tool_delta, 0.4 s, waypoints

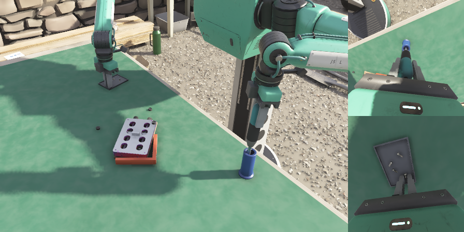R -290 752 1257, 0 100 0, 72 0 -69, 10. L 233 546 727, -5 100 0, 7 1 -100, 33. Base. Camera 1527, 0 59 80, 100 0 0

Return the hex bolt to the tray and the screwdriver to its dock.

R500500500500500500501 L501501528500500500467 B500500500
